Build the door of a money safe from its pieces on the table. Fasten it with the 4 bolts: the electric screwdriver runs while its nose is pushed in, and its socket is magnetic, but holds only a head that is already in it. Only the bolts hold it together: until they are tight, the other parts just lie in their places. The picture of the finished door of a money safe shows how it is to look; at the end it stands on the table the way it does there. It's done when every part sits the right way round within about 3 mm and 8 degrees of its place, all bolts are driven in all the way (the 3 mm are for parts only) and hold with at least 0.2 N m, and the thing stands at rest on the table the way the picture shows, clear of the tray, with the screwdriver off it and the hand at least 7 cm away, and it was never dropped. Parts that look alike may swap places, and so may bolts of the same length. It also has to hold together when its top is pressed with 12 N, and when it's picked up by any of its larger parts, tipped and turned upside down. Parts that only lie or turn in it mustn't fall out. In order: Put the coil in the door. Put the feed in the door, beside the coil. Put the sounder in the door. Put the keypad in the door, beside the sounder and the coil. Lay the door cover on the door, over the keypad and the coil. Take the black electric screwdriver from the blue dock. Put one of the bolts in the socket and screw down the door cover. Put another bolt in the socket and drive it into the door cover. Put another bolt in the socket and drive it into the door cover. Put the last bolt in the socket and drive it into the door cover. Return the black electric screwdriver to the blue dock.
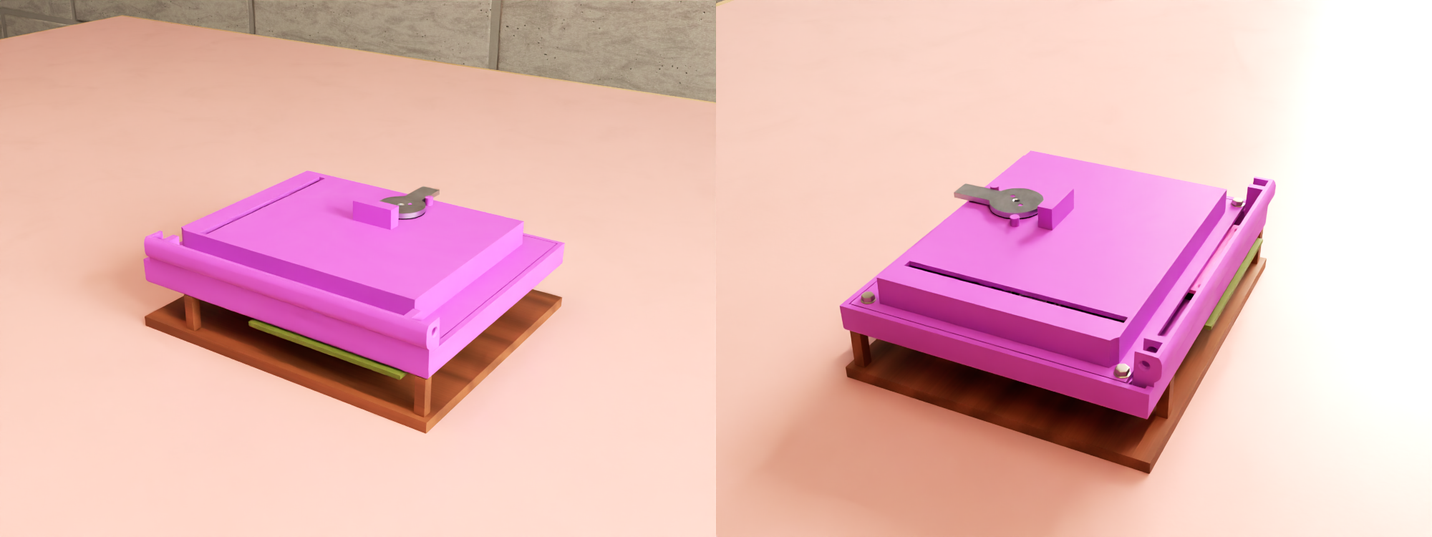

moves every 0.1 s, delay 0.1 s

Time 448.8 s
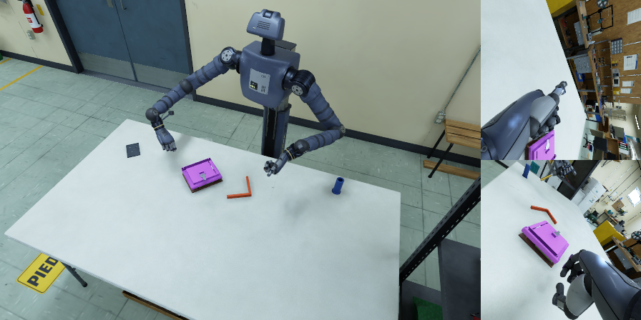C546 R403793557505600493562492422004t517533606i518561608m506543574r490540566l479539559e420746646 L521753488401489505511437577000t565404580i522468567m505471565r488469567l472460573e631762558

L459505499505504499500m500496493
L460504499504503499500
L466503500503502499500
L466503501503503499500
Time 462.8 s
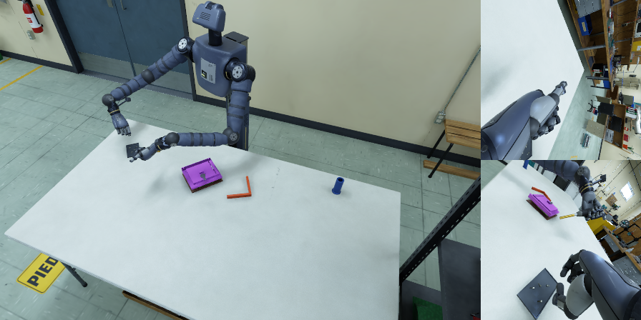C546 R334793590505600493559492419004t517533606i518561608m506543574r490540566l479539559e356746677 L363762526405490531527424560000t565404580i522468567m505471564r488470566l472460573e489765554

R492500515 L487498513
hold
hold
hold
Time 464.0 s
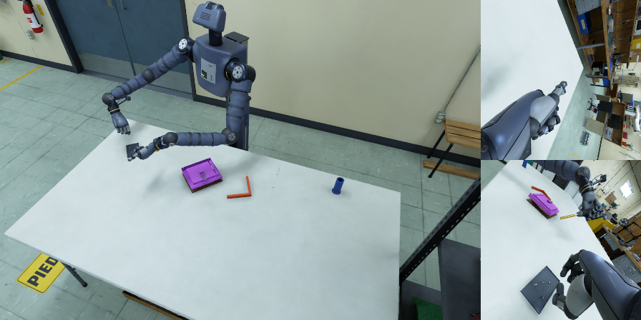C546 R332793594505600493557492418004t517533606i518561608m506543574r490540566l479539559e356746680 L360762529406490533529425559000t565404580i522468567m505471564r488470566l472460573e486765555

hold
hold
hold
hold
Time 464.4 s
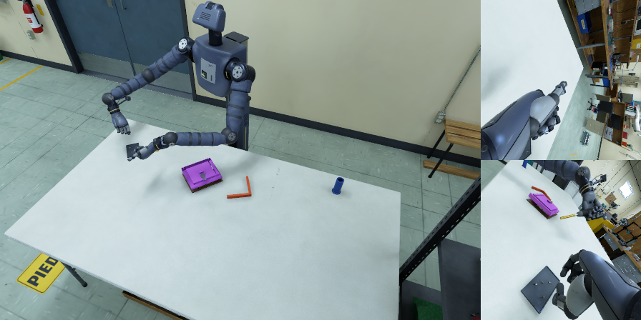C546 R332793594505600493557492418004t517533606i518561608m506543574r490540566l479539559e356746680 L360762529406490533529425559000t565404580i522468567m505471564r488470566l472460573e486765555

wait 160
R500500500500501500500
R500501499500506500500
R499503497500512500500
R498505496500517500500
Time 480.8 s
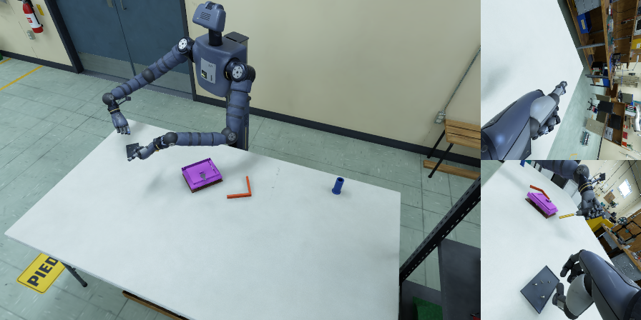C546 R332793594505600493554492416004t517533606i518561608m506543574r490540566l479539559e356747681 L360762529406490533529425559000t565404580i522468567m505471564r488470566l472460573e486765555

R498506495500520500500
R498507493500522500500
R498507493500522501500t500501500i500498500
R498507494500521501500t500502499i500498499r500500499
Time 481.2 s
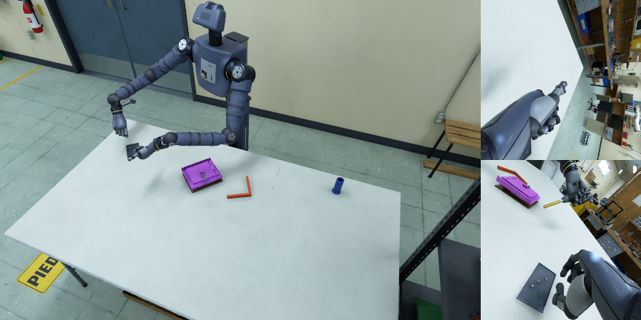C546 R331796591503600492527492404004t517533606i518561608m506543574r490540566l479539559e358749686 L360762529406490533529425559000t565404580i522468567m505471564r488470566l472460573e486765555

R499506495500520500500t500504498i500496498m501500497r500500497l500500497
R500507495500522500500i501496498
R500507495500523500500m500500497r500500497
R500506495500522500500t500502500m500500497r500500497l500500498
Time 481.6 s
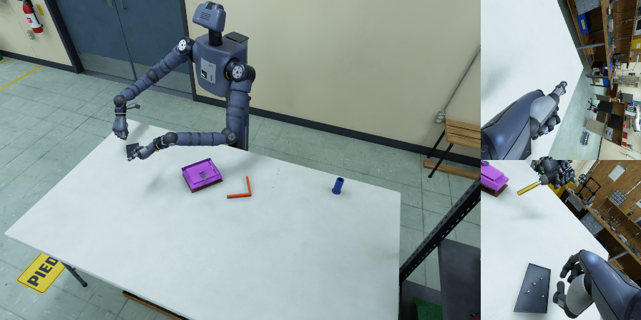C546 R330799588499600493491493401000t518537604i519557606m507543571r490540563l479539557e361753689 L360762529406490533529425559000t565404580i522468567m505471564r488470566l472460573e486765555

R500506495500521500500t500498502i499502502m500500502r500500502l500500502
R500506496500521500500t500497502i499503502m500500502r500500504l500499502
R501507497500522500500
R501506497500523501500m500500502l500500502
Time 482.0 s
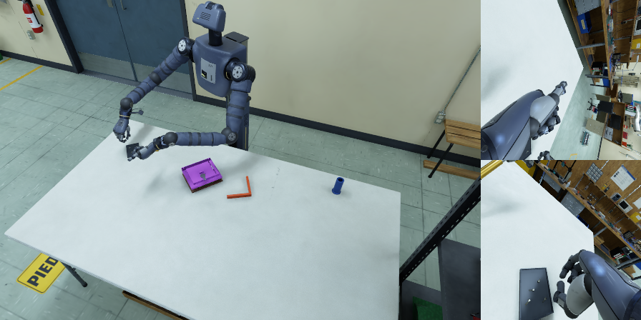C546 R329802587498600493464493407000t518536606i518558608m507543571r490540564l479539558e364756688 L360762529406490533529425559000t565404580i522468567m505471564r488470566l472460573e486765555

R502507498500523501500m500500502e513513491
R502506498500522500500
R502506498500521500500m500501501
R502507498500522501500
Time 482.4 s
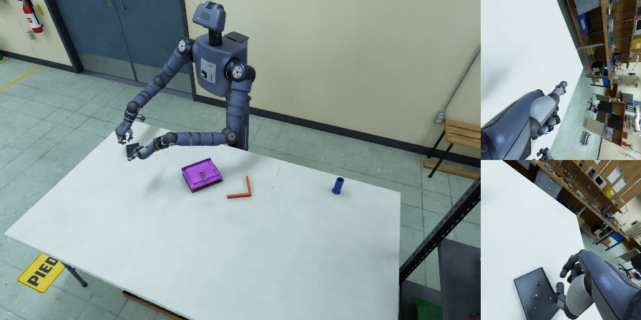C546 R330805585495600494432492427001t518535606i518559608m507543573r490540566l479539560e372764683 L360762529406490533529425559000t565404580i522468567m505471564r488470566l472460573e486765555

R503508499501523501500
R503507499501522500500
R503506500500520500500
R504506500500521501500
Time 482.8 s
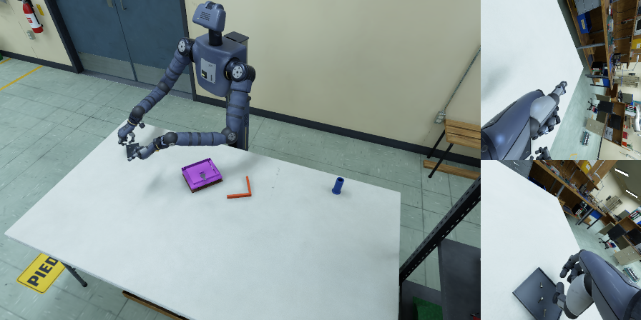C546 R330808585493600496414492450002t518535606i518559608m507544574r490540566l479539560e377768677 L360762529406490533529425559000t565404580i522468567m505471564r488470566l472460573e486765555

R504507500500523501500
R504507500500523500500
R504506500501520500500
R503509500501514501500
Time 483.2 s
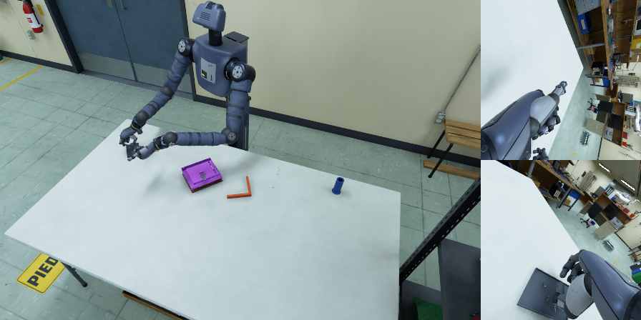C546 R332811585492600498402492482002t518535606i518559608m507544574r490540566l479539560e384771669 L360762529406490533529425559000t565404580i522468567m505471564r488470566l472460573e486765555

R502512500500509501500
R501509500
R501503500500501500500
R500500500
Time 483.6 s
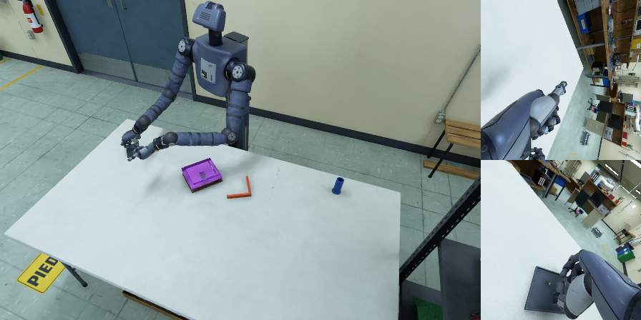C546 R333815585491600499400491497002t518535606i518559608m507544574r490540566l479539560e388772664 L360762529406490533529425559000t565404580i522468567m505471564r488470566l472460573e486765555

hold
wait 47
Rt500499500i500501500
R500503498
R501508494500501500500i500501500
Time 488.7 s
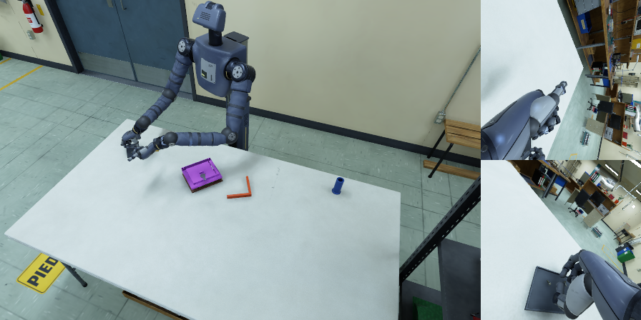C546 R333815585491600500400491497002t518534606i518560608m507544574r490540566l479539560e388772664 L360762529406490533529425559000t565404580i522468567m505471564r488470566l472460573e486765555

R501512491t500499500
R501513492501501500500e500498491
R501512496
R501510498
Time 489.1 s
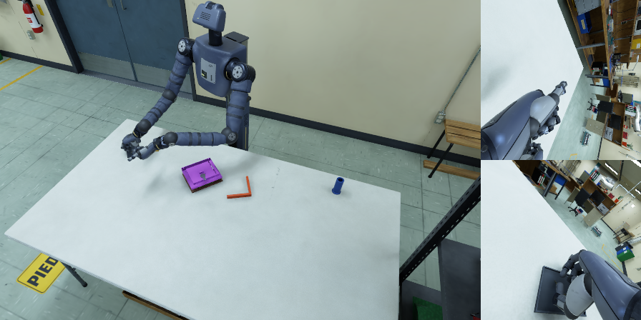C546 R333820582491600501400491498004t517533606i518561608m507544574r490540566l479539560e388771659 L360762529406490533529425559000t565404580i522468567m505471564r488470566l472460573e486765555

R501506500
hold
hold
R500501500t500499501
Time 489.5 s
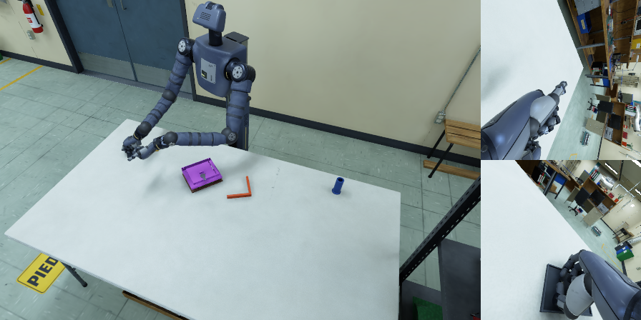C546 R333822581491600501400491498003t517534606i518561608m507544574r490540566l479539560e388771659 L360762529406490533529425559000t565404580i522468567m505471564r488470566l472460573e486765555

hold
Rt500500501i500498500
R500501501t500504501i500495500
hold
Ri501495500
Ri501495500
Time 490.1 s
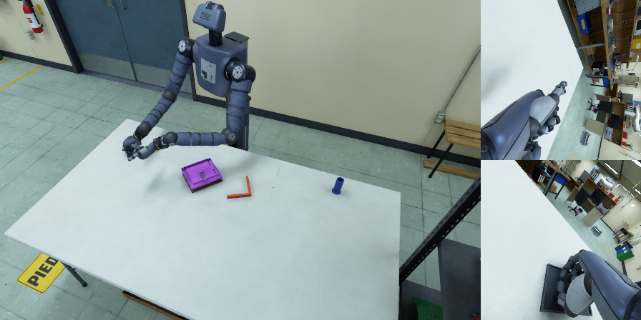C546 R333822582491600501400491498000t517537606i518556608m507544574r490540566l479539560e388772659 L360762529406490533529425559000t565404580i522468567m505471564r488470566l472460573e486765555

R499502501t500501501i501495500
R499502502t500502500
Rt500503500
R500502501500500500500t500500499i500499499
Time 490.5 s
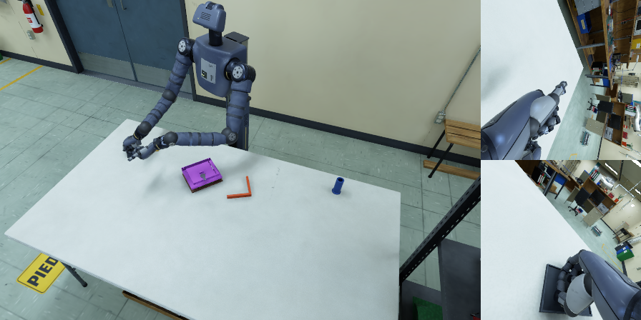C546 R333822582491600500400491498000t518539606i520552608m507544574r490540566l479539560e388772659 L360762529406490533529425559000t565404580i522468567m505471564r488470566l472460573e486765555

R500501501t500502498i500496497m500500498r500500498l500500498
R499500501t501503498i501495497m500500497r500500497l501500497
R499497501m500500497r500500497
R500494501i501496498m500500497r500500497l501501497
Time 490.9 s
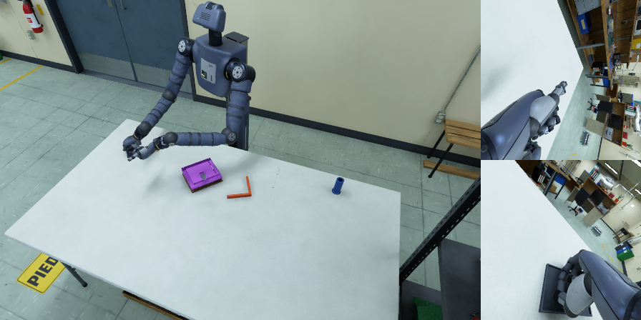C546 R333822582491600501400491498000t518538606i520551608m507544572r490540564l479539557e388772659 L360762529406490533529425559000t565404580i522468567m505471564r488470566l472460573e486765555

R500493500t500504498m500500497r500500497
R500493500m500500497r500500497l500500498
R500495500m500500497r500500497l500500498
Rm500500497l500500498
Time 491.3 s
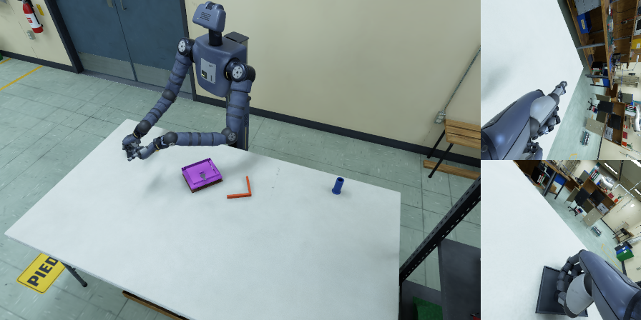C546 R333820582491600500400491498000t518538606i520551608m507544568r490540560l479540554e388772660 L360762529406490533529425559000t565404580i522468567m505471564r488470566l472460573e486765555

R500499500m500500497r500501497l500501498
Rm500500497l500501498
Rm500501498
Rm500501498r499501499l500501499
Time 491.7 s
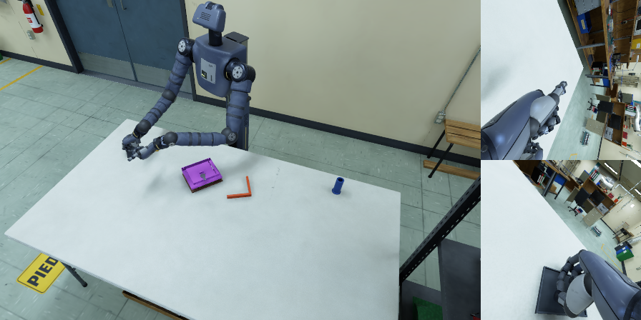C546 R333819582491600500400491498000t518538606i520551608m507544564r490541557l479541552e388771660 L360762529406490533529425559000t565404580i522468567m505471564r488470566l472460573e486765555

hold
Rr500501499
Rr500502499
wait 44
R501497500500499500500 L498501503500500500500
R502491498502495499500 L493505507498500502500
R503488496504491499500 L487509511496499504500
